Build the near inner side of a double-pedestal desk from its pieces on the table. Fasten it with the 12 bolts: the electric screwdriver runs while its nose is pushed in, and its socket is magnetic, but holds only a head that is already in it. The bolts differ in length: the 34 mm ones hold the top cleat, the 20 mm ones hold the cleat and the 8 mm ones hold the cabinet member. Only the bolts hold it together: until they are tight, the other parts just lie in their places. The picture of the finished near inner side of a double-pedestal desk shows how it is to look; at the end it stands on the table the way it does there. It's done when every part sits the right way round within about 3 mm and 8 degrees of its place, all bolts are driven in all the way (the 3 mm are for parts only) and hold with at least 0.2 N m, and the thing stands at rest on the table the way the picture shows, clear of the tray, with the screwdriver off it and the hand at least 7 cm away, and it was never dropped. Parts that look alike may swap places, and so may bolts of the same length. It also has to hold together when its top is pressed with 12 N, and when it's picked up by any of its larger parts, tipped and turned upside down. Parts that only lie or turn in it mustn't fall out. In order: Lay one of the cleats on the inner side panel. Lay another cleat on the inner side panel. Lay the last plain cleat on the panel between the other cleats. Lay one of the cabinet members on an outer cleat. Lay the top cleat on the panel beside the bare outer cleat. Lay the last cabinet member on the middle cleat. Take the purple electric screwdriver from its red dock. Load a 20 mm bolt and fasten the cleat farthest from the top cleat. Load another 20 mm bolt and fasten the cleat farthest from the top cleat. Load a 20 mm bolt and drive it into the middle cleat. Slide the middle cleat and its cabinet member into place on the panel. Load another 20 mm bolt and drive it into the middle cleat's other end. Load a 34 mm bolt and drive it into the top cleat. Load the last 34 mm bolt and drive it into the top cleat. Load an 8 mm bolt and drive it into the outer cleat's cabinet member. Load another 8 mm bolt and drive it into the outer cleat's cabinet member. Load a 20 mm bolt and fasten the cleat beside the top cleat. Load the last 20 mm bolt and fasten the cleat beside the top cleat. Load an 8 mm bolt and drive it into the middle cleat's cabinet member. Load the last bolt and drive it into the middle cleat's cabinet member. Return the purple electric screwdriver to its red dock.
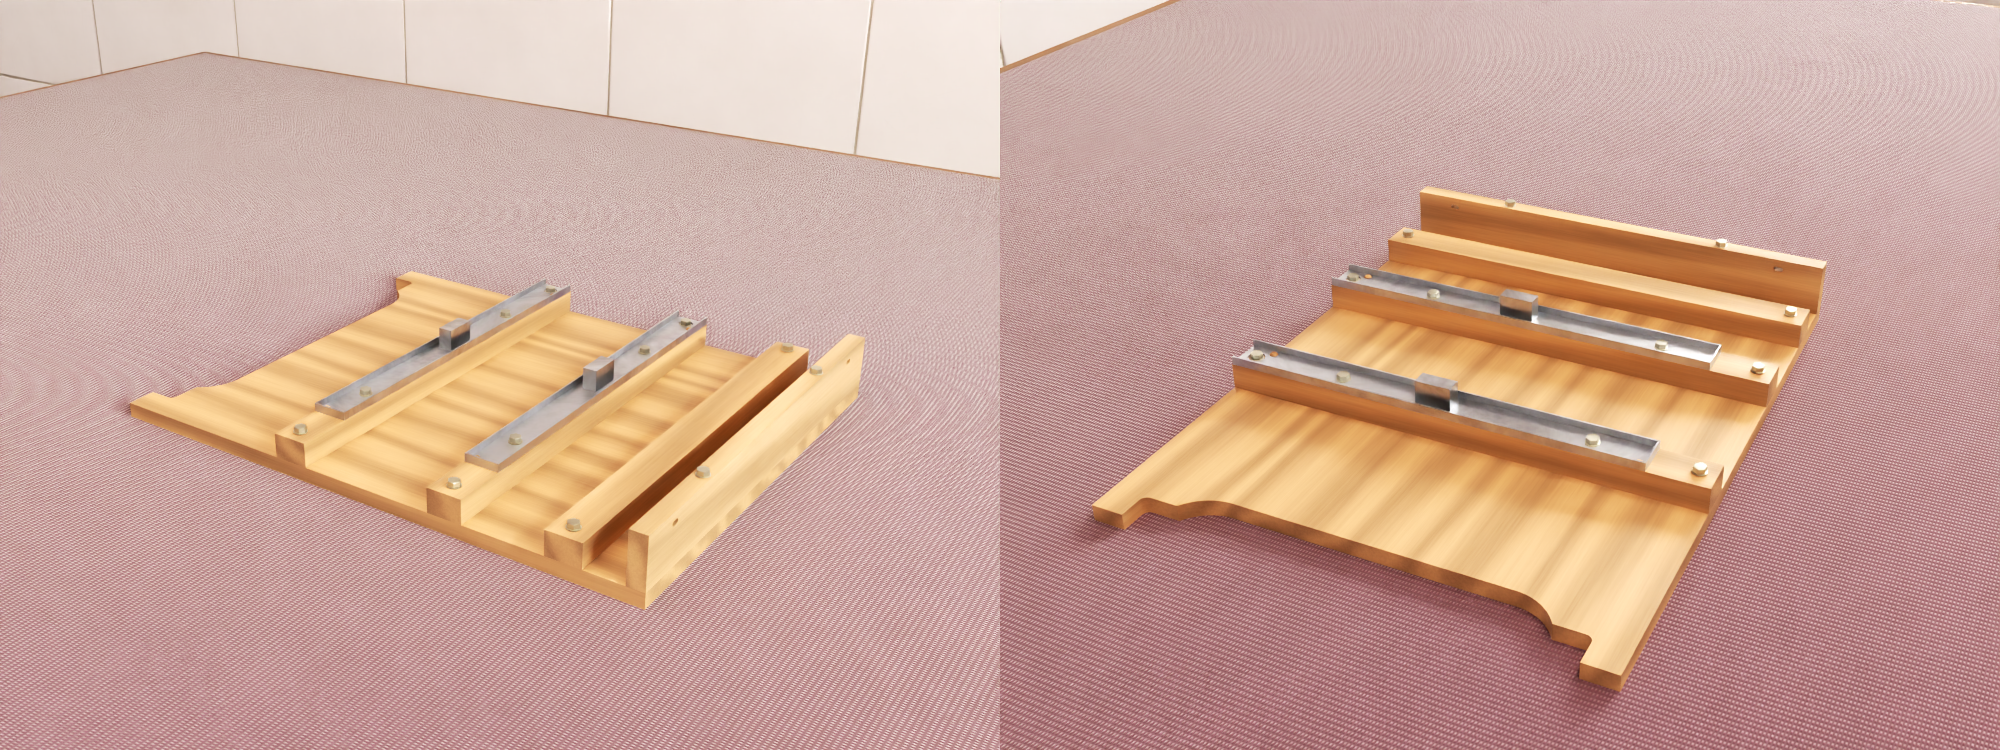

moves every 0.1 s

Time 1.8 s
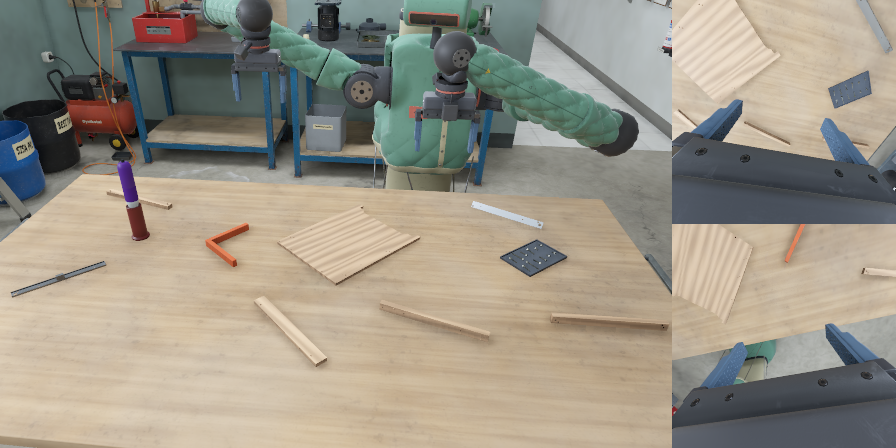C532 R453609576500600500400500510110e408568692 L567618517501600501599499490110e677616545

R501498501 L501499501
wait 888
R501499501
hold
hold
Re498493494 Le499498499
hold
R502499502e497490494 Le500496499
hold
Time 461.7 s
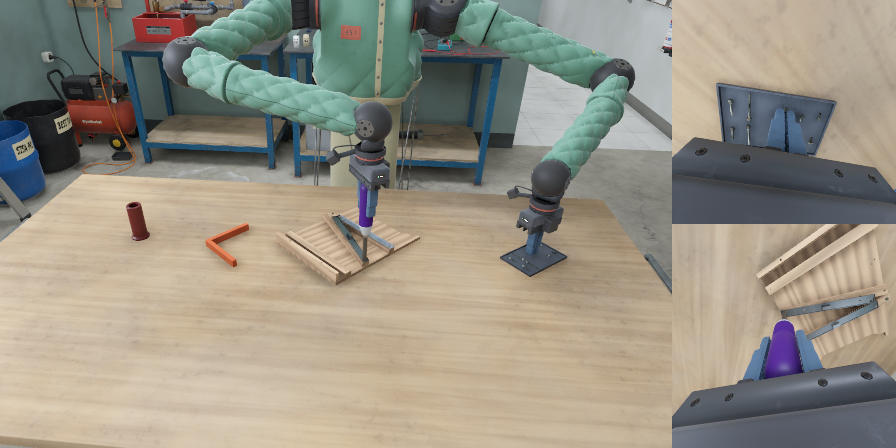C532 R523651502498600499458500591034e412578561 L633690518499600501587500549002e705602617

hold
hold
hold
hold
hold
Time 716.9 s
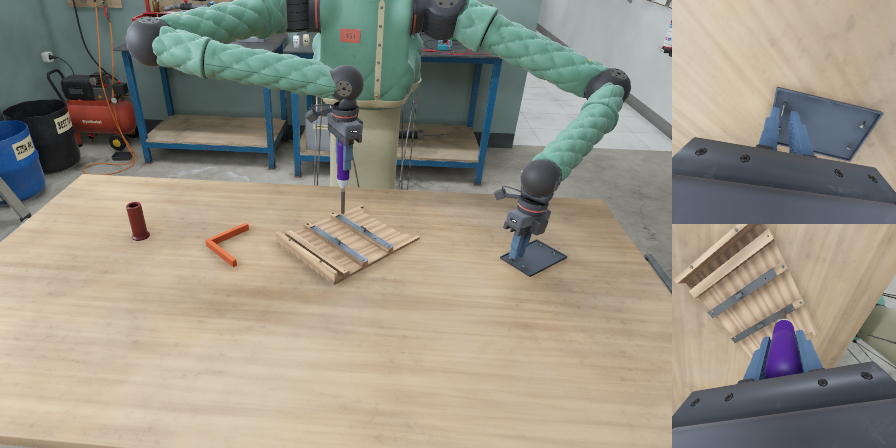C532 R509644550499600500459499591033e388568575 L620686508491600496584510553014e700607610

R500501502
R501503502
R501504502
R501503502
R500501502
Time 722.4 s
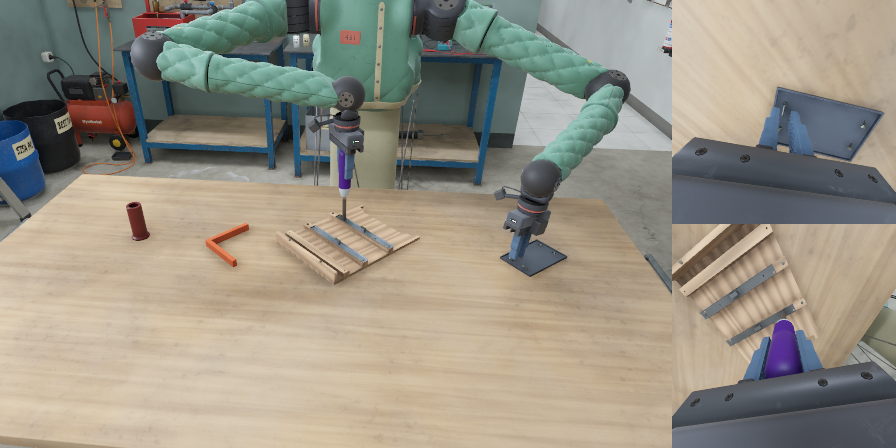C532 R511651551498600500458500591033e389577575 L619687508491600496584510553014e700608610

hold
hold
hold
hold
hold
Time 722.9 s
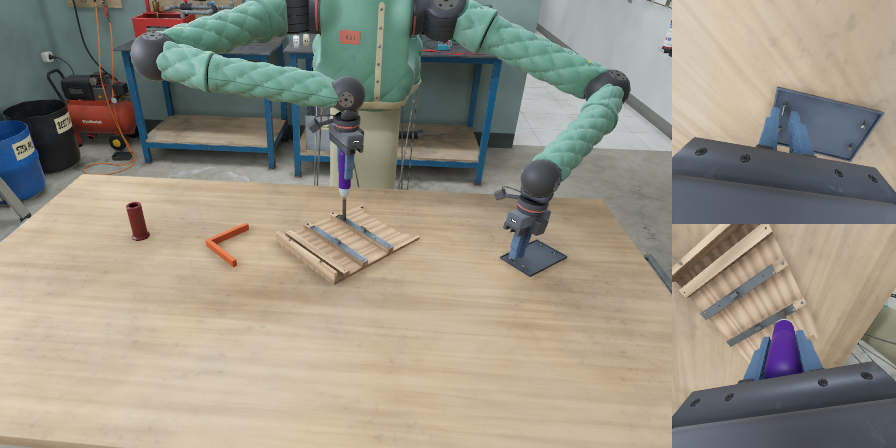C532 R511651551498600500459500591033e389578575 L619687508491600496584510553014e700608609

L499500501
L499501501
L500503501499499500500
L500504501499498499500
L500504501
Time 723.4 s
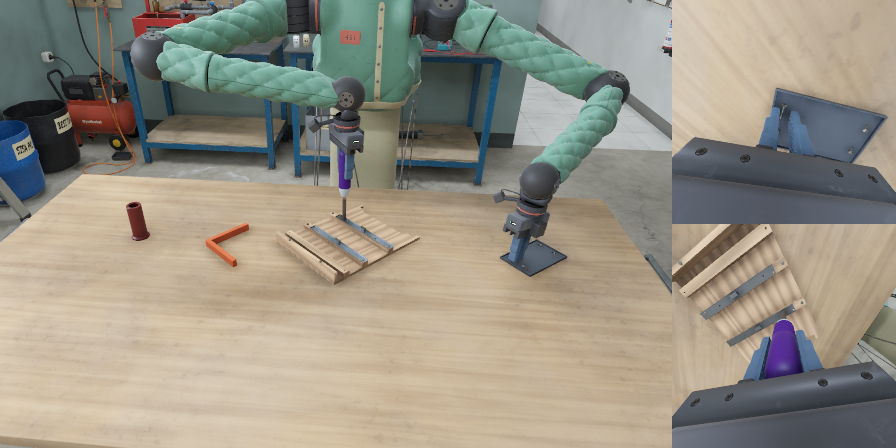C532 R511651551498600500459499591033e389578575 L619689508492600495583510555014e700609610

L499503500
hold
L499500501
L499500501500500500494
hold
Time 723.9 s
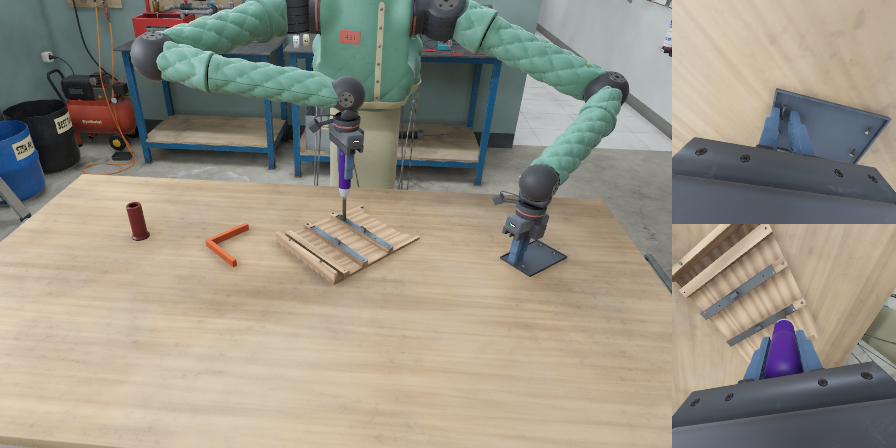C532 R511651551498600500459500591033e389578575 L620690508492600495583510555014e700610609

hold
L500500502
hold
L500499501502500498500
L500499501503500495500
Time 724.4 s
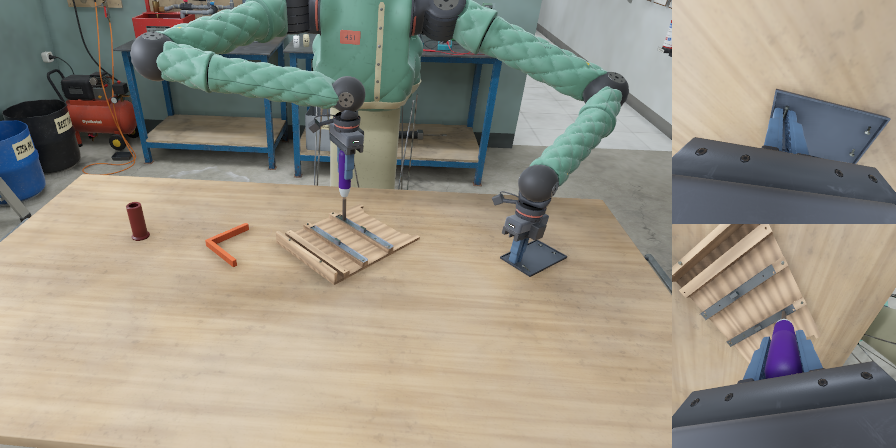C532 R510651551498600500459500591033e389578575 L620690508494600497583507555006e699610609

L499499501504500494500
L499499501503500494500
L499499501502500496500
hold
hold
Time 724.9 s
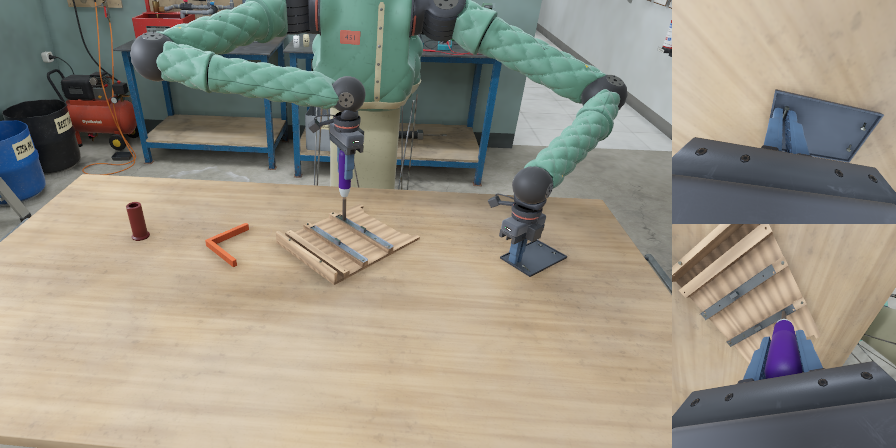C532 R511651551498600500459499591033e389577575 L620690508500600501583499555006e697611606

L500498501500500500494
hold
hold
hold
hold
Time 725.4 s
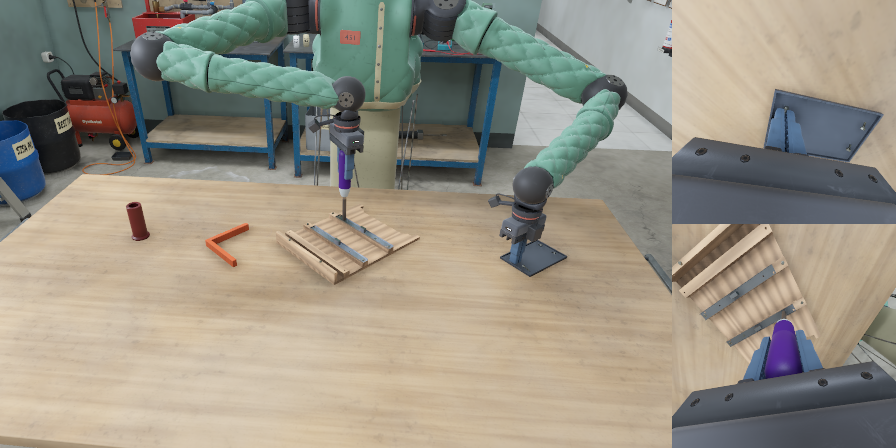C532 R511651551498600500459499591033e389577575 L620690508500600501583499555002e697611605

hold
hold
hold
hold
hold
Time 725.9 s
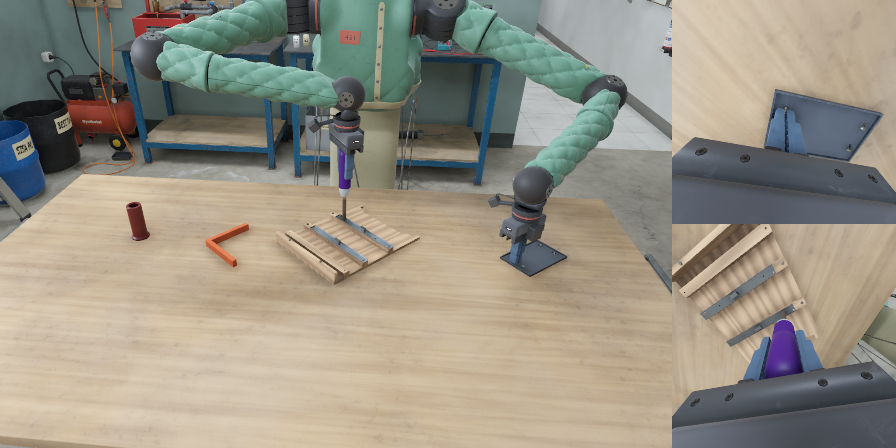C532 R511651551498600500459499591033e389578575 L620690508500600501584499555002e697611605

hold
hold
hold
hold
hold
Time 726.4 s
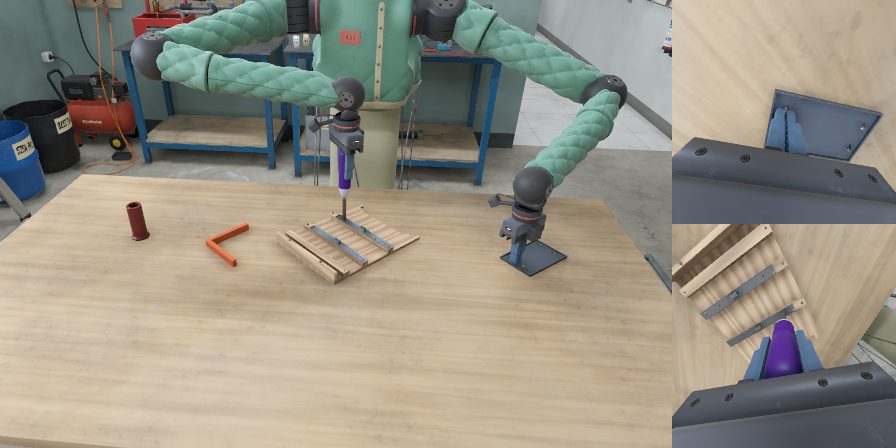C532 R511651551498600500459499591033e389578575 L620690508500600501584499555002e697611605

hold
hold
hold
hold
hold
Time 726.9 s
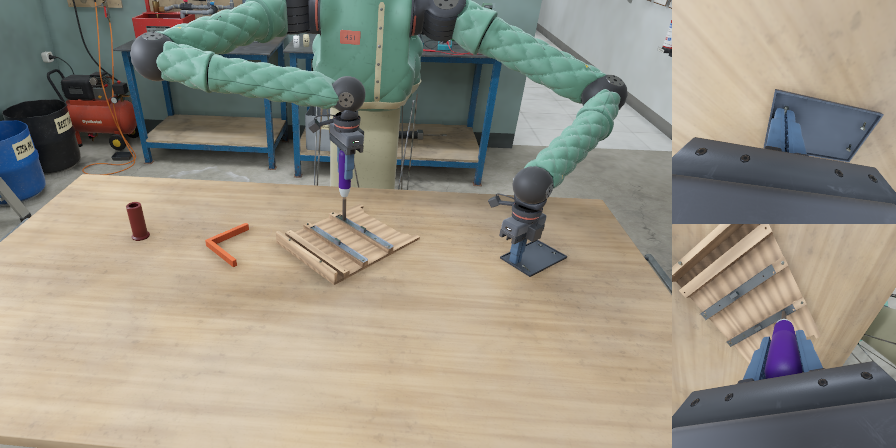C532 R511651551498600500459499591033e389578575 L620690508500600501583499555002e697611605

hold
hold
hold
hold
hold
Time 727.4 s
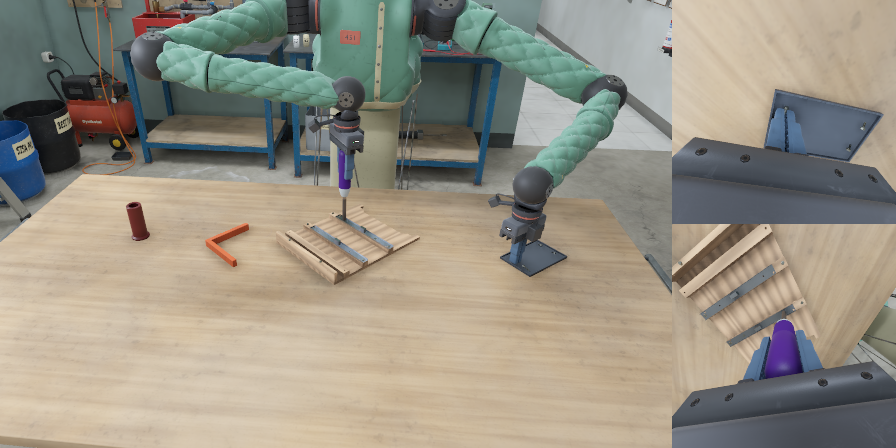C532 R511651551498600500459499591033e389578575 L620690508500600501583499555002e697611605

hold
hold
hold
hold
hold
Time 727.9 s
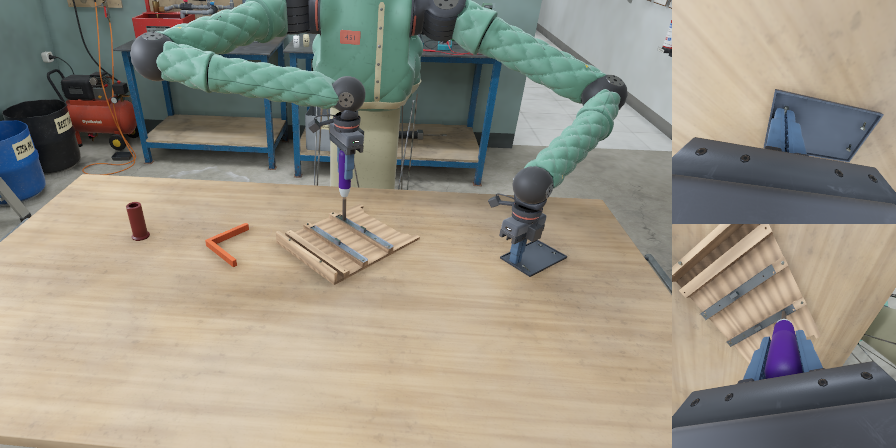C532 R511651551498600500459499591033e389578575 L620690508500600501583499555002e697611605

hold
hold
hold
hold
hold
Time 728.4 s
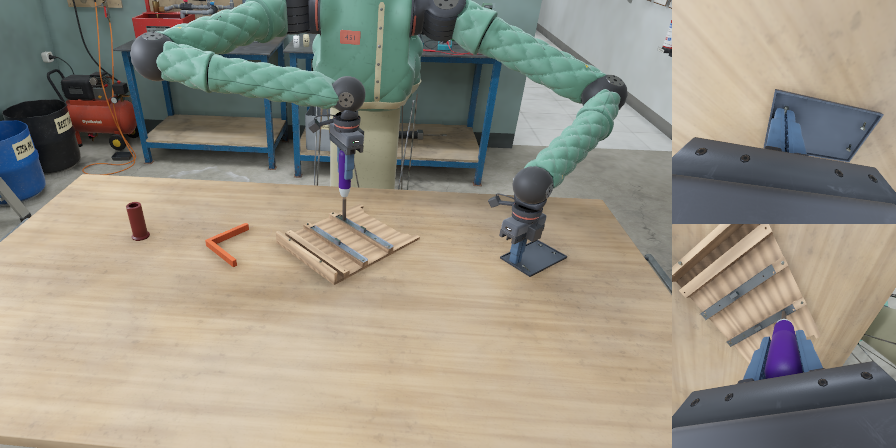C532 R511651551498600500459499591033e389578575 L620690508500600501584499555002e697611605

hold
hold
hold
hold
hold
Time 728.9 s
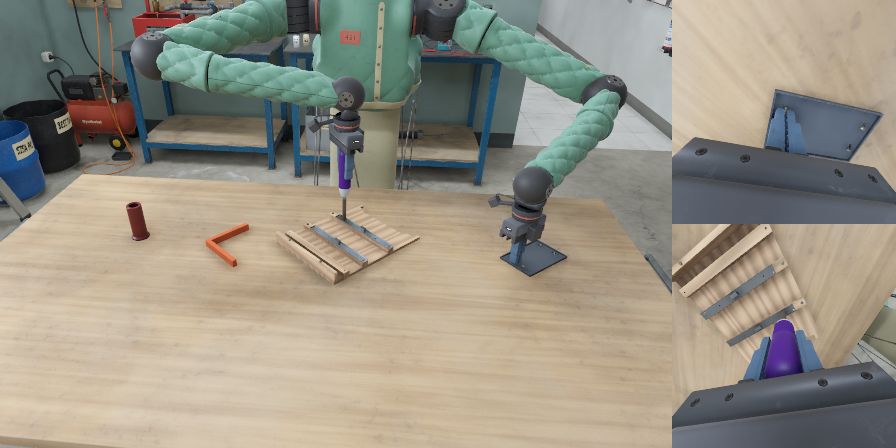C532 R511651551498600500459499591033e389578575 L620690508500600501584499555002e697611605

hold
hold
hold
hold
hold
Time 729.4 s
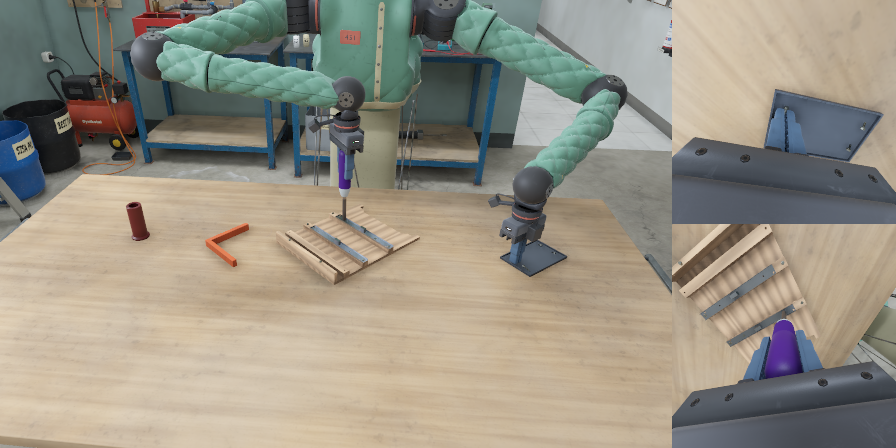C532 R511651551498600500459499591033e389578575 L620690508500600501583499555002e697611605

hold
hold
hold
hold
hold
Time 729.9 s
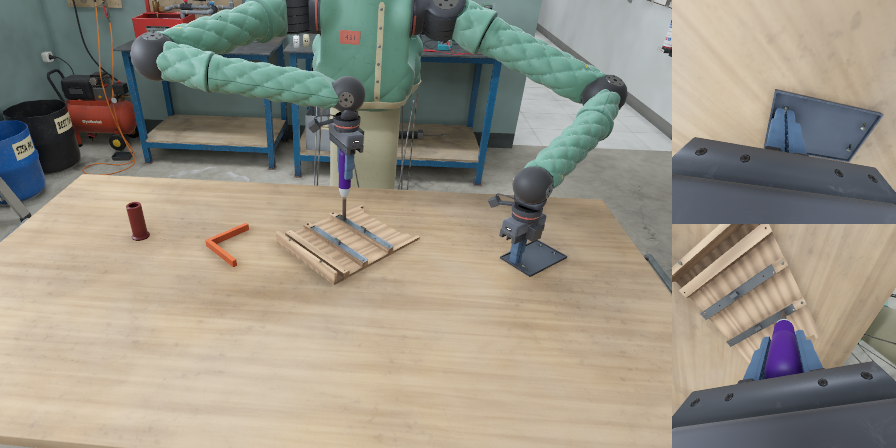C532 R511651551498600500459499591033e389578575 L620690508500600501583499555002e697611605

hold
hold
hold
hold
hold
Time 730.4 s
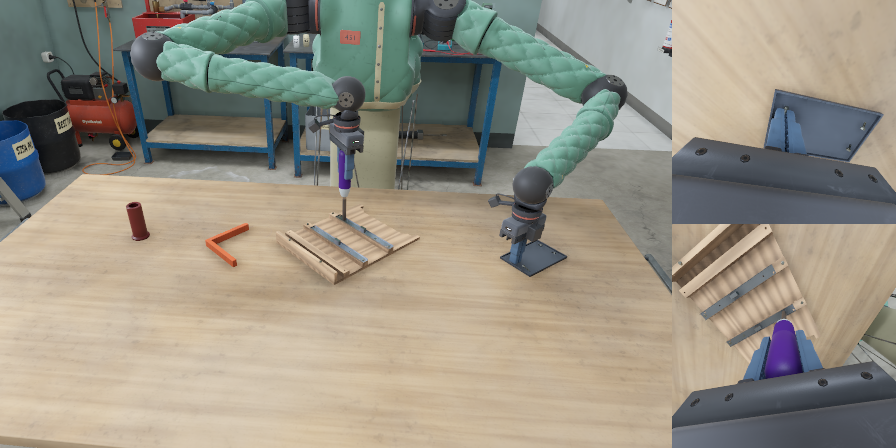C532 R511651551498600500459499591033e389578575 L620690508500600501583499555002e697611605

hold
hold
hold
hold
hold
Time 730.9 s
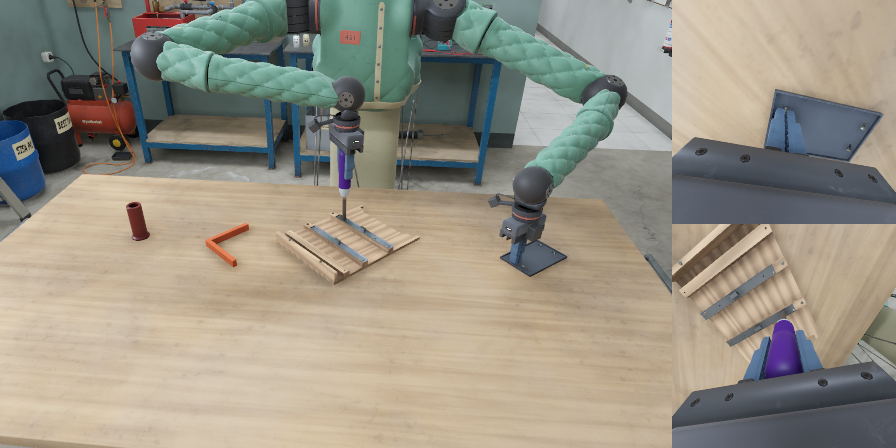C532 R511651551498600500459499591033e389578575 L620690508500600501583499555002e697611605

hold
hold
hold
hold
hold
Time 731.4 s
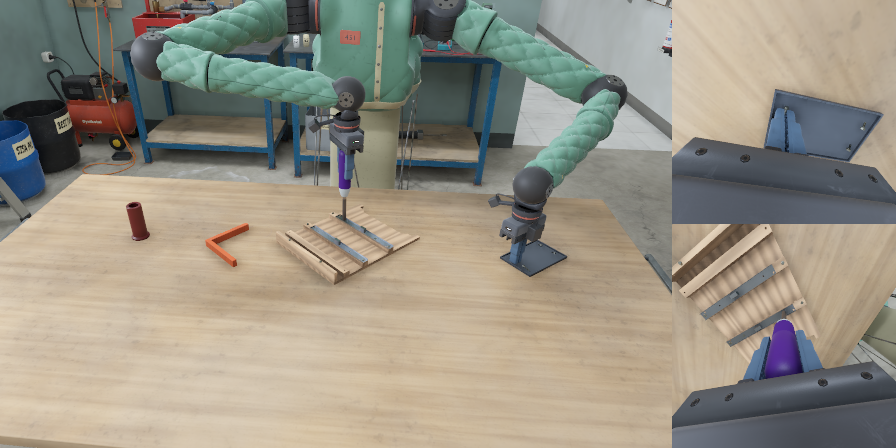C532 R511651551498600500459499591033e389578575 L620690508500600501583499555002e697611605

hold
L499498501
R499502502 L499495501
R499501501 L498491501500503500500
R499499500501500500500 L497486500499508501500
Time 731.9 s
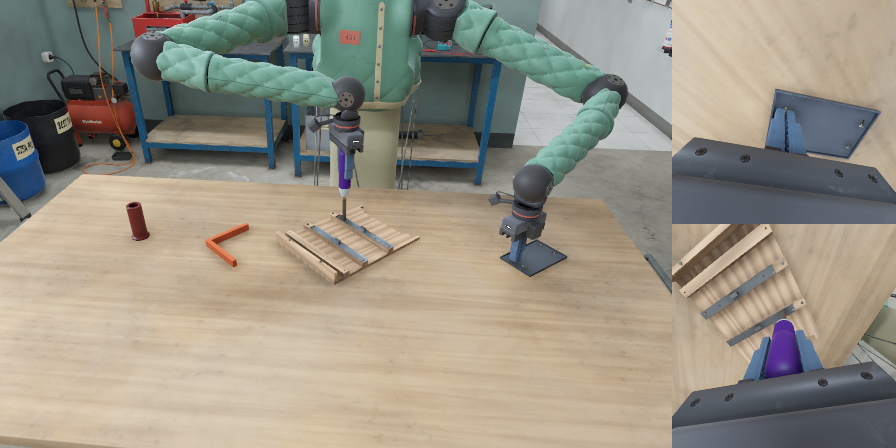C532 R511651551498600500459499591033e389577575 L619688508500600501585500553002e697610605

R500498498502500501500 L495482500497515502500
R502498495504500502500 L493479500495524503500
R503498492506500503500 L490478501493533503500
R505499489508500504500 L488479501491540503500
R506500487509500505500 L487480501490545502500e505490502
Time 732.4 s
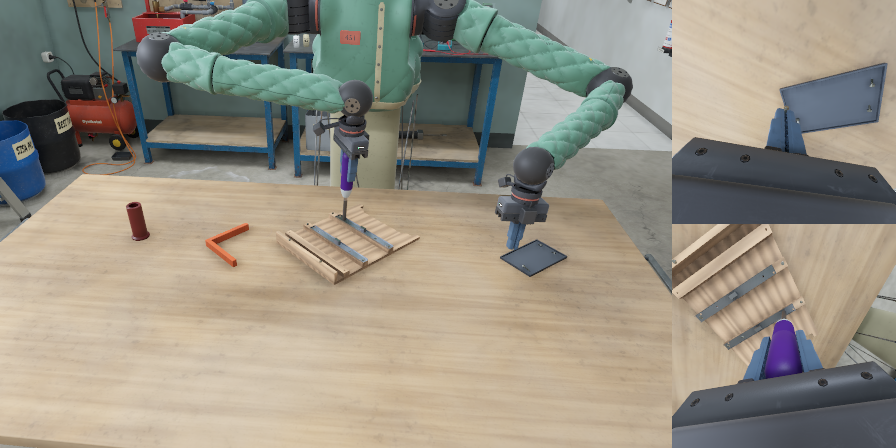C532 R512650547494599510459488590033e394577571 L616679508494599492599507508002e700606608

R506501486510500505500 L487480501488547502500
R506502486510500505500 L485482501487547501500
R506503486510500505500 L484485502486547499500
R506503486510500505500 L482487501484547498500
R506501487509500504500 L480490501483546497500
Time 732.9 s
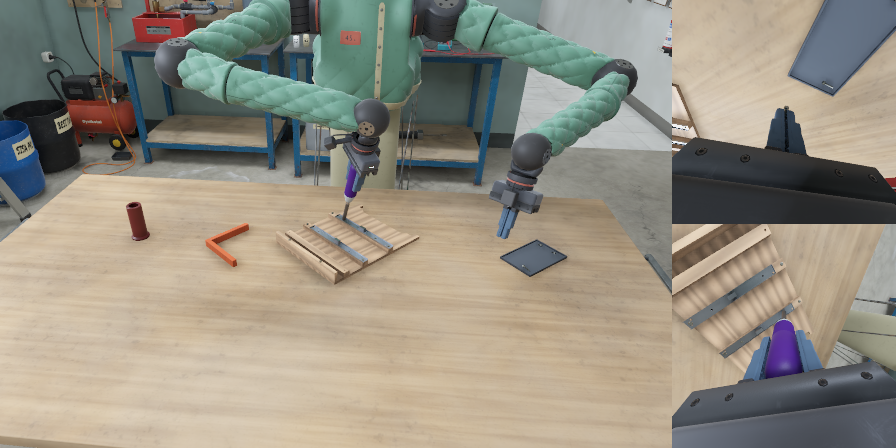C532 R516652539483592534462462584033e406579564 L607671508479595478564496423002e704601612

R506498487507500503500 L478493502482546495500e499499498
R505492488505500502500 L477495503481544494500
R506487488504500501500 L477495502480544494500
R508480486502500499500 L477497502478544492500
R512476482500501497500 L477496502477543491500
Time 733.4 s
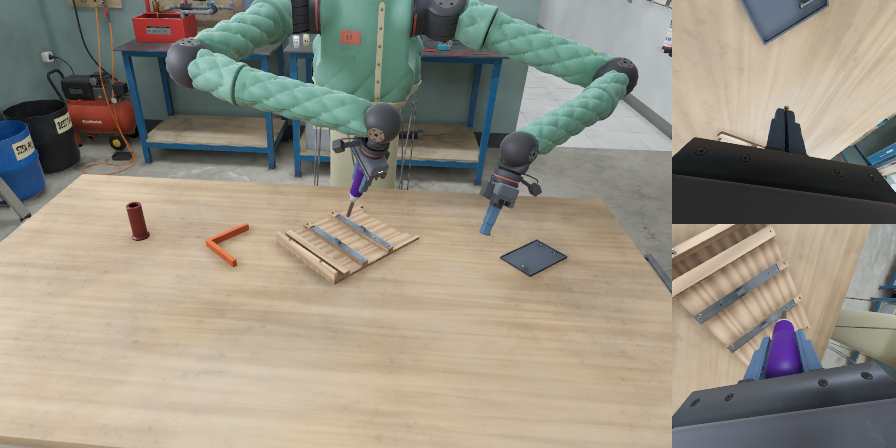C532 R520647531482589541462455581033e415578560 L595670508467588466488461409002e704600613

R516473477499502493500 L477496502476542490500
R521471472499502489500 L477496503475541489500e497501494
R526471467499503486500e518500493 L476496503474540488500
R530472464499503484500 L477495502473539487500
R532472461498504483500 L477495503472538486500
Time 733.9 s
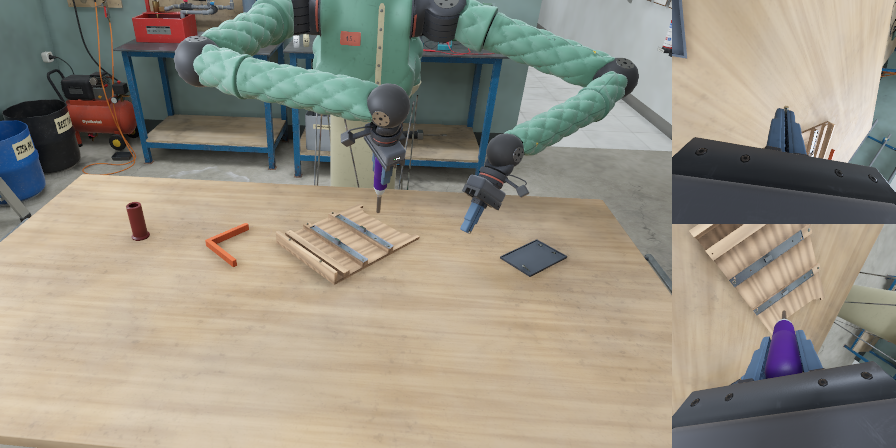C532 R532634516501592540458464583033e421576558 L585668509457579457431440458002e704600612

R532473462497504483500 L477495503471537485500
R530474463497504484500 L477494503469536484500
R527476467497503485500 L477492503469535483500
R523482474498503487500 L478491504469532483500
R518488482498502490500 L480491504470529484500
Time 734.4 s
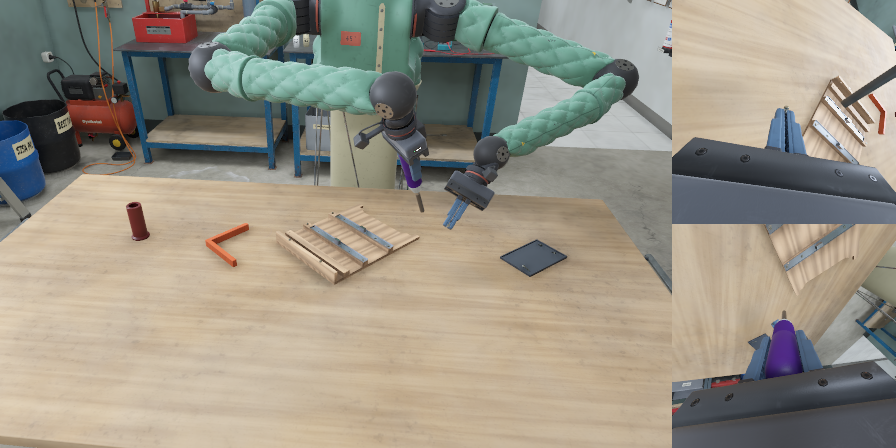C532 R548622497530589535456480588033e430578555 L572665510447565447417469546002e703600609

R513494490499501494500 L482492503473525485500
R507498497499501497500 L486492502479519488500
R503500500 L489494502485514491500
R500500502 L493496502491508495500
R499499502 L497498502496503498500
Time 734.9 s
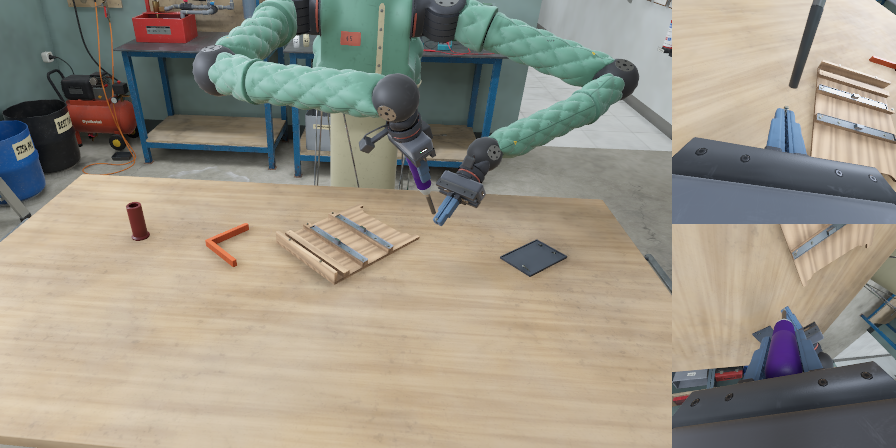C532 R551622495534588534456483588033e432580554 L567663510442558443430500571002e702600607

hold
L500499501500500500500
L499499501
hold
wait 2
R499497501500500499500
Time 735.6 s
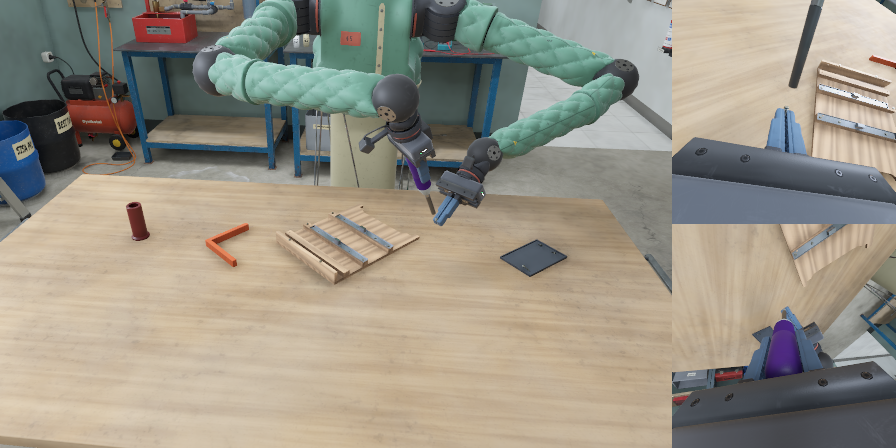C532 R551623495534588534456483588033e432580554 L567663510442558443430500572002e702600608

hold
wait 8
R499498502
R500499503
R501501504
R503504505
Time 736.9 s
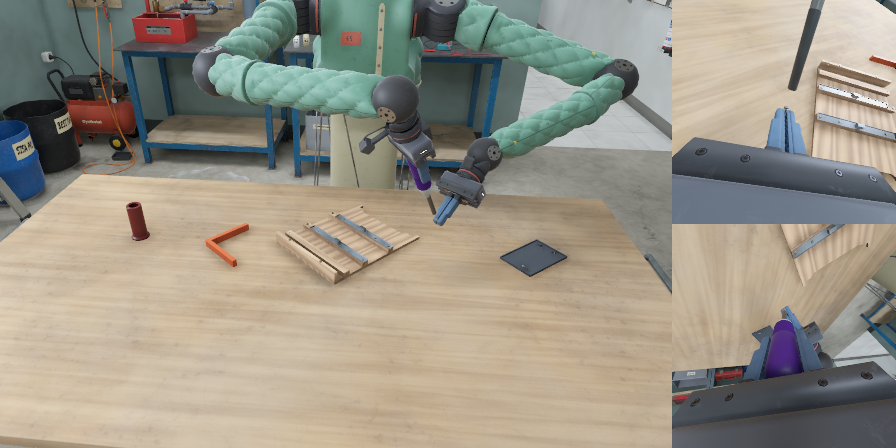C532 R551623495534588534456483588033e432581555 L567663510442558443430500572002e702600608

R504507505
R504508505
R503506505
R502504504 L499497502
R501503504
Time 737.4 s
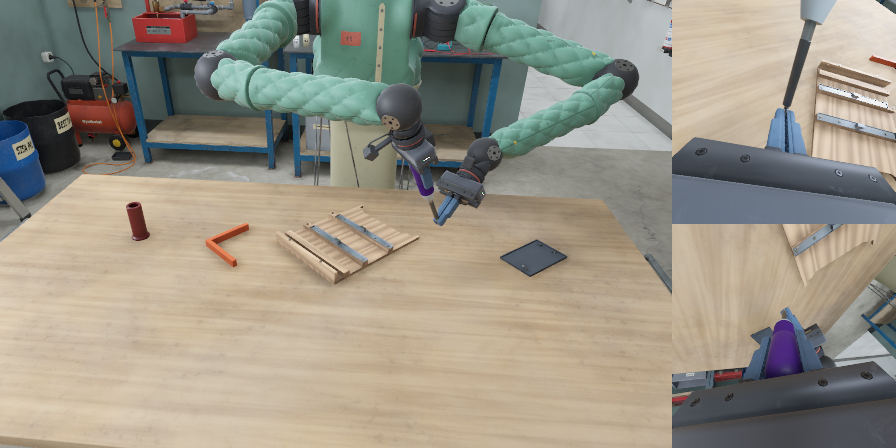C532 R554627497534588534456483588033e433583555 L567663510442558443430500572002e702600608

R501503504
R501503504
R502504504
R502504505
R502504504 L498496500
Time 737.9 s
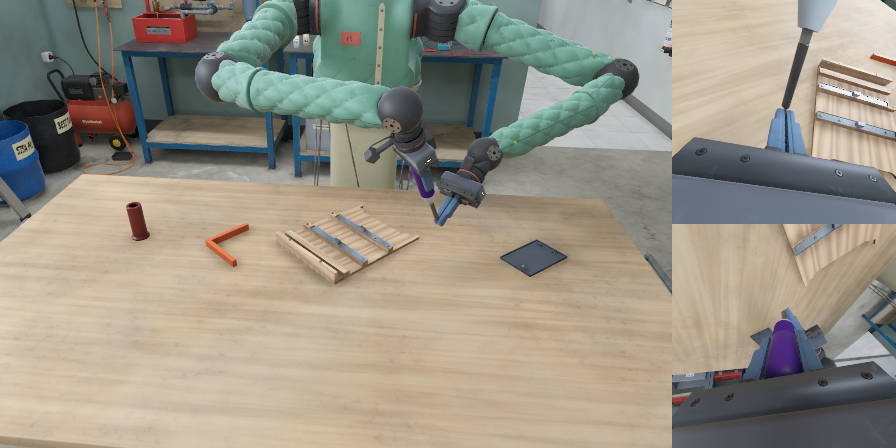C532 R554629498534588534456484588033e433584555 L567663511442559444430500572002e702599608

R501502504
hold
hold
R500499502
R499498502
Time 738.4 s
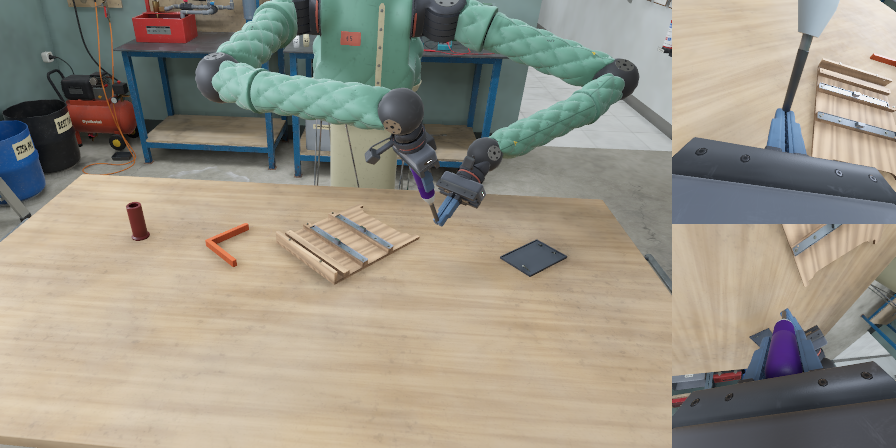C532 R554630498534588534456483588033e433585555 L567663510442559444430500572001e702600608

R499496501
R499496501
R499496501
hold
hold
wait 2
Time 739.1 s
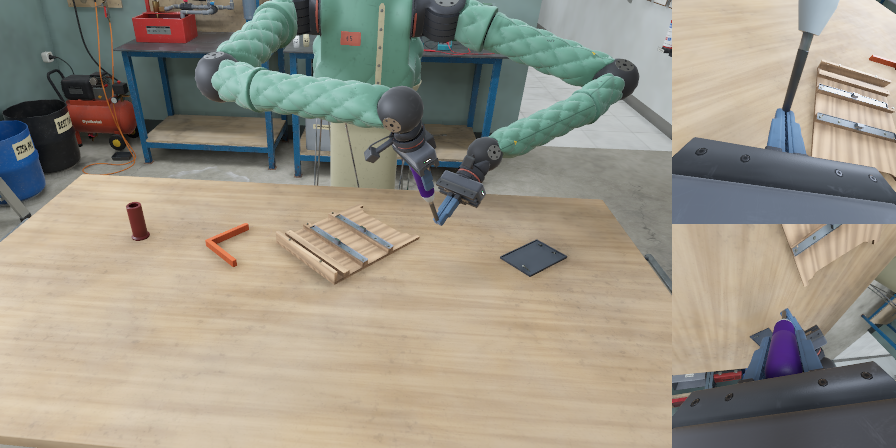C532 R554629498534588534456483588033e433584555 L567663510442558443430500572001e702600608

hold
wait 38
L499499501500500500515
L499499501500500500513
hold
hold
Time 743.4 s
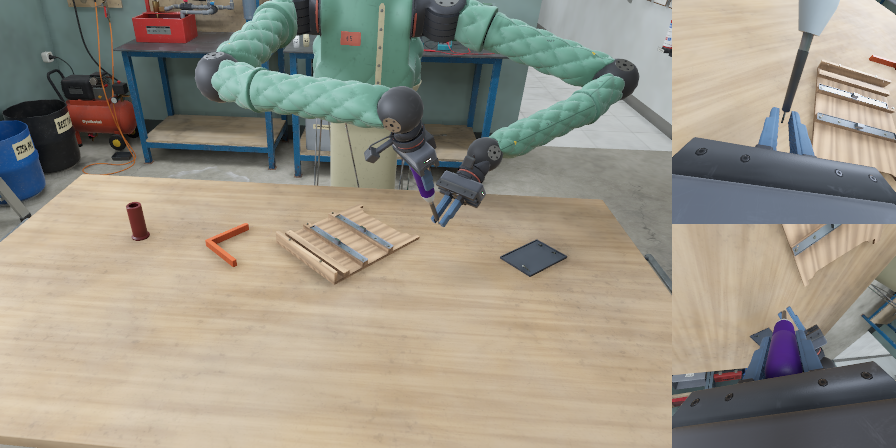C532 R554629498534588534456483588033e433584555 L567663510442558443430500572015e702600608

hold
hold
L500497503
L502495505
R498497501 L505492507
R495497500499500501500 L509490509502498501500
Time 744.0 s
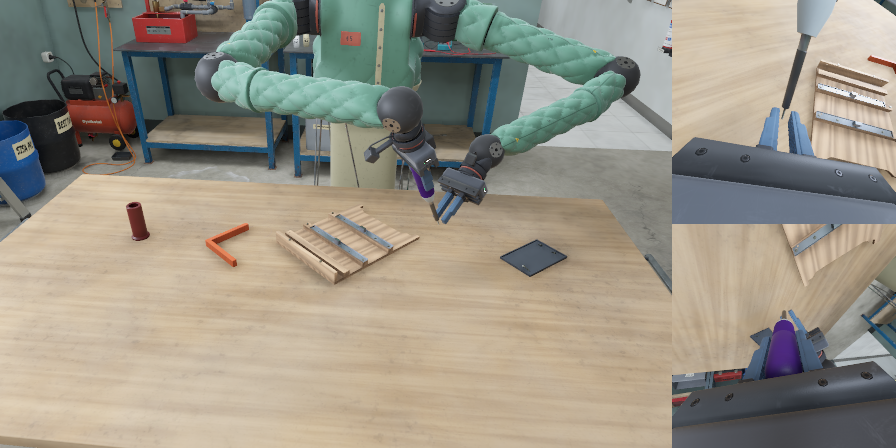C532 R554629498534588534456483588033e433584555 L569661512442558443430499571014e703598609

R487497499498500503500e501494499 L513490510506495504500
R477498498496500505500 L516492509512490507500
R465500496493500507500 L518496505518484510500
R454503495489500510500 L518500501524478514500
R447505495488500512500 L517504497527473516500e499498500
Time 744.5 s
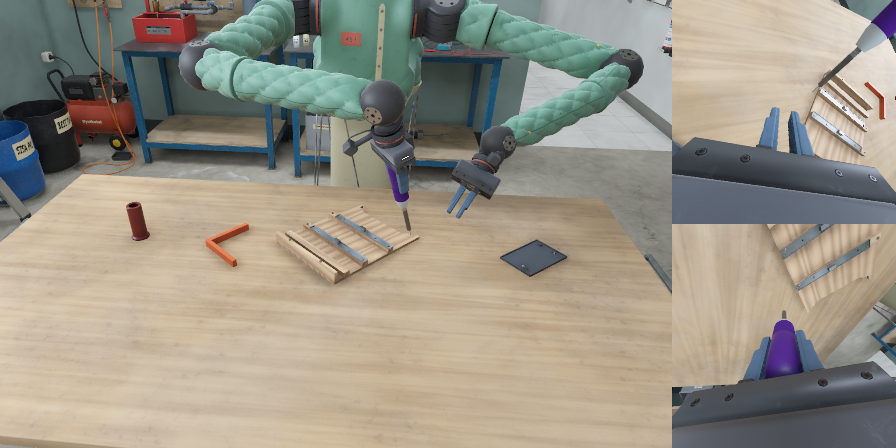C532 R537631496522595522458489590033e423578557 L578660514446565447417467545014e707595615

R443507495487499513500 L519506495529470517500
R445507495488499513500 L520507494530468518500
R450510496489500512500 L520508495531466517500
R461508496491500509500 L520505494530465516500
R472509498494500507500 L520505495528464515500
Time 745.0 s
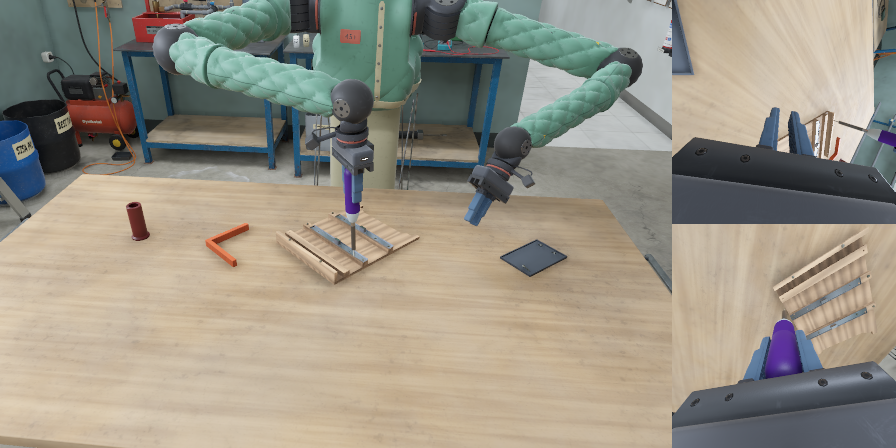C532 R513637493502600502458499591033e408570563 L589664510454577455429438466014e708594616

R483509500496500504500 L520505494527463514500
R492508501498500502500 L521504494527462513500
R497506501 L521505494526462512500
R499503502 L521504494525460512500e495504491
R499501502 L520504494524460511500
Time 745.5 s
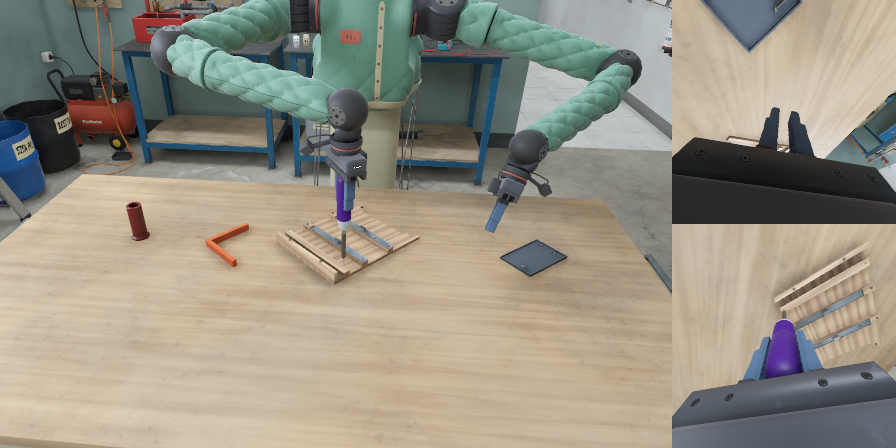C532 R509641493499600500458500591033e406571564 L600667507463586465489459409014e707595616

L520503494523458509500
L520503495522458508500
L520503495521457507500
L520504495520456507500e493505488
L520505494520455506500
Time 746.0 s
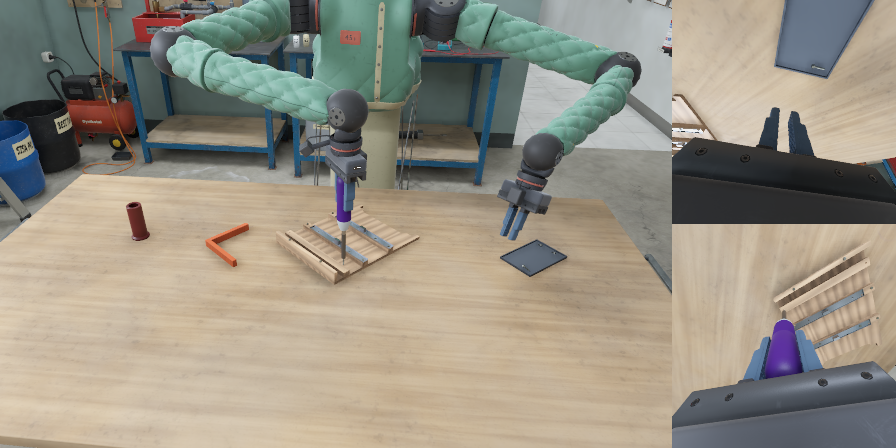C532 R509642493499600500458500591033e405572564 L611670504474594476563498422014e706597613

L520506494519455504500
L519508495518454503500
L517510497516454502500
L516511497514454501500e490509486
R499497501 L515513497513456500500
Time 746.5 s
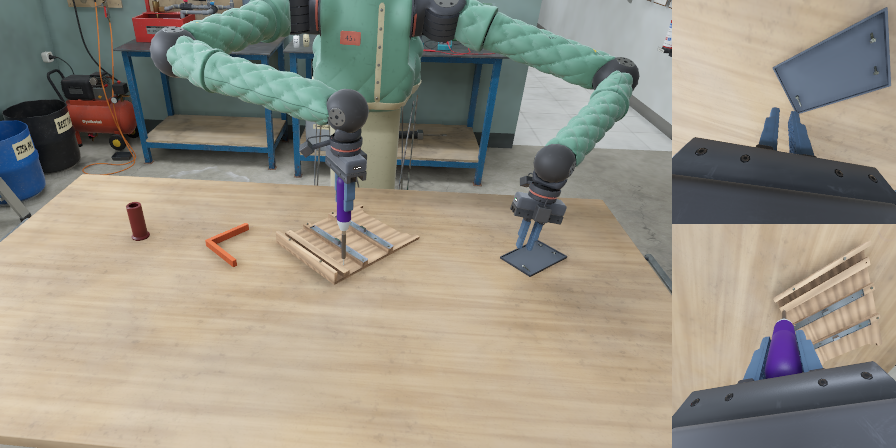C532 R509641493499600500458500591033e405572564 L621676501485598488599515496014e703599610

L513513497512460499500
L511515498510465499500
L508515498507473499500
L505513499504482499500
L501511500502490499500
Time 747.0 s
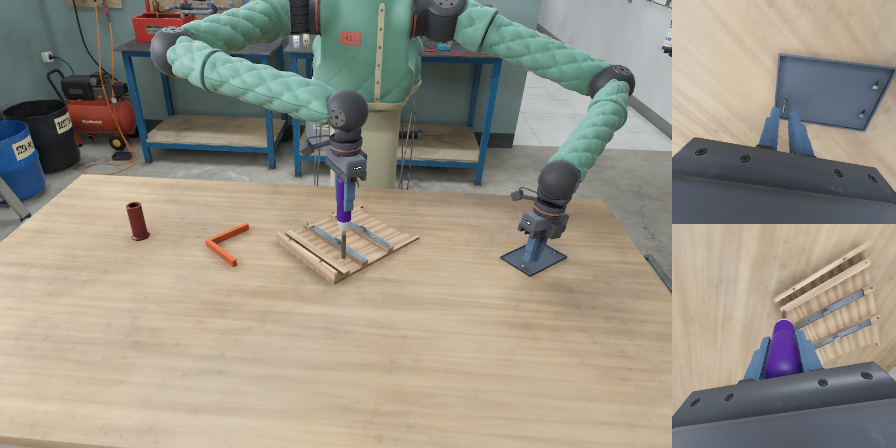C532 R509641492499600500458500591033e405572564 L625684499490599496588511546014e700604606

L500509500
L499506501
L499502501
hold
hold
L499498501
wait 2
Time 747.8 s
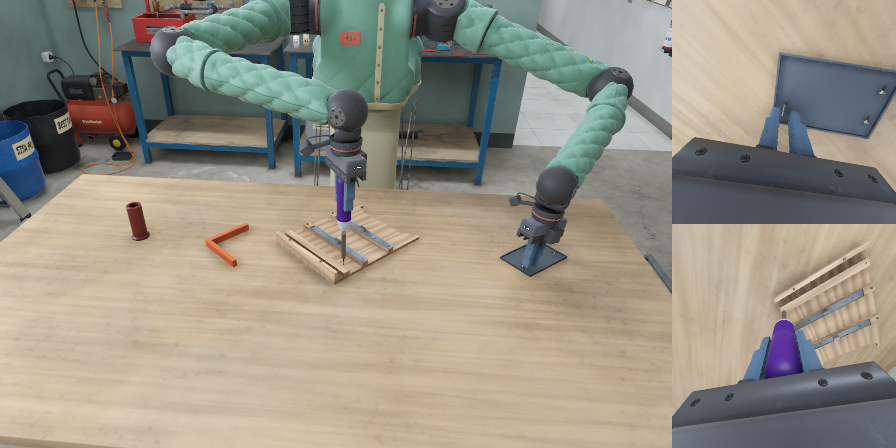C532 R509641493499600500458500591033e405572564 L625687499490599496588510547014e699605606

hold
hold
hold
hold
hold
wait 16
